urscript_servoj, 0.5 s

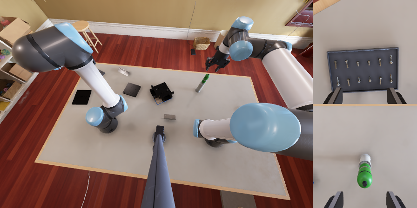R joints -4 -11 109 98 90 -4, 475 -317 285, 0 0 -100, 0 -100 0, 58. L joints -45 14 113 127 90 18, 523 689 96, 1 -1 -100, 89 -45 1, 60. Camera -100 7 842, 42 5 -91, 12 -99 0
servoj([-0.0776, -0.1948, 1.9056, 1.7111, 1.5680, -0.0727]) # right
rq_move(81) # right
servoj([-0.7818, 0.2526, 1.9703, 2.2211, 1.5623, 0.3211]) # left
rq_move(76) # left

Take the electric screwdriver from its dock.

servoj([-0.0774, -0.1944, 1.9051, 1.7103, 1.5684, -0.0724]) # right
servoj([-0.7934, 0.2727, 1.9463, 2.2227, 1.5693, 0.3617]) # left
